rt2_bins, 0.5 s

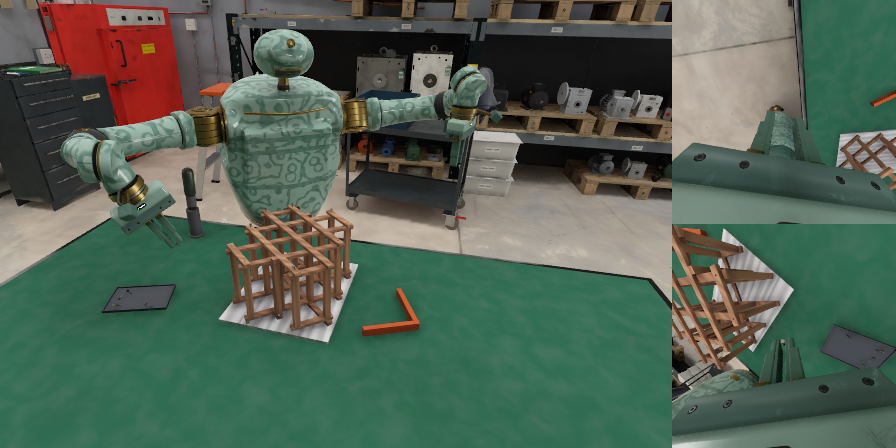R 515 -360 203, -3 44 -90, 20 -88 -43, 6. L 440 419 274, 0 0 -100, 56 -83 0, 26. Base. Camera 1312 -309 628, -82 33 -47, 37 93 2

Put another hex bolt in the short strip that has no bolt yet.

0 152 166 141 129 65 158 255 128 128 128 128 128 128 194 128 128 128
